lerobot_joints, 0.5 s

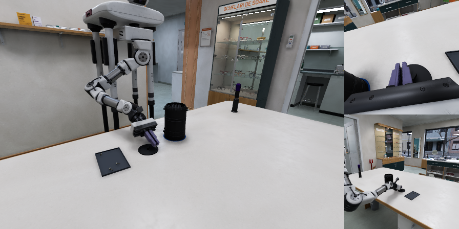R joints 106 59 -110 113 -156 25 33, 745 -238 33, 90 1 -43, 1 -100 0, 6. Torso joints 652. Base. Camera 1242 -581 377, -71 62 -34, 65 76 3
{"j1.pos": 106.0, "j2.pos": 58.9, "j3.pos": -110.2, "j4.pos": 113.0, "j5.pos": -156.0, "j6.pos": 25.4, "j7.pos": 33.2, "grip.pos": 5, "t1.pos": 651.6, "forward.pos": 0.0, "left.pos": 0.0, "turn_left.pos": 0.0}

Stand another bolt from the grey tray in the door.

{"j1.pos": 106.0, "j2.pos": 58.0, "j3.pos": -110.2, "j4.pos": 112.1, "j5.pos": -155.6, "j6.pos": 25.3, "j7.pos": 32.1, "grip.pos": 5, "t1.pos": 651.9, "forward.pos": 0.0, "left.pos": 0.0, "turn_left.pos": 0.0}
